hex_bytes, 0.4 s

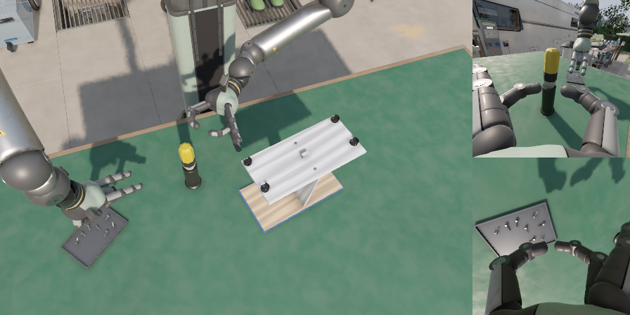R -317 802 296, 10 98 17, 70 -19 69, 9, tips 0 -14 129, 23 102 129, 0 12 131, -23 102 130. L -73 720 480, -44 0 -90, -90 -1 44, 27, tips 0 23 129, 23 -99 132, 0 -22 131, -23 -101 131. Base. Camera 1634, 2 87 49, 100 -2 0

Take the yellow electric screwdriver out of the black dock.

8035FB9859897AD6D3EED800800800800800800800800800800800800800800800800800800C8A800800800800800800800800800800800800800800800
